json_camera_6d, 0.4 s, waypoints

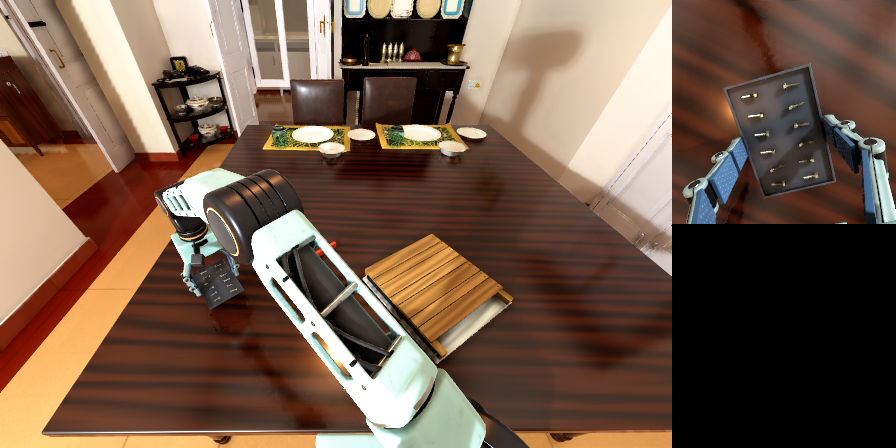R -342 159 750, 0 76 65, -77 41 -48, 95. Base. Camera 688, 0 -75 -66
{"arm": {"position": [-0.342, 0.159, 0.750], "rotation": [0.637, 0.503, -0.585, -0.771, 0.415, -0.483], "gripper": 0.095}, "base": [0.000, 0.000, 0.000]}

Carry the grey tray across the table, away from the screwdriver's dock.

{"arm": {"position": [-0.341, 0.157, 0.748], "rotation": [0.637, 0.504, -0.584, -0.771, 0.414, -0.484], "gripper": 0.086}, "base": [0.001, -0.036, 0.000]}
